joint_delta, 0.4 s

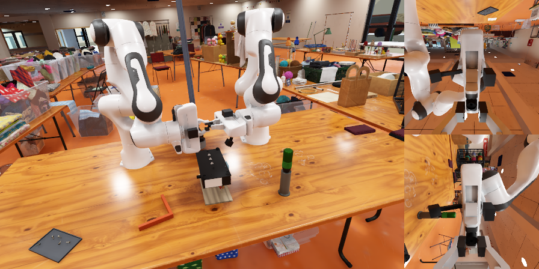R joints -21 -9 43 155 111 84 -58, 400 -32 300, -1 100 0, 0 0 100, 15. L joints 20 -4 8 151 114 76 -150, 400 -5 300, 0 -100 -1, 100 0 0, 18. Camera 1190 -217 651, -88 19 -43, 24 97 -7

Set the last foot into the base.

R500500500500500500500496 L500500500500500500500491
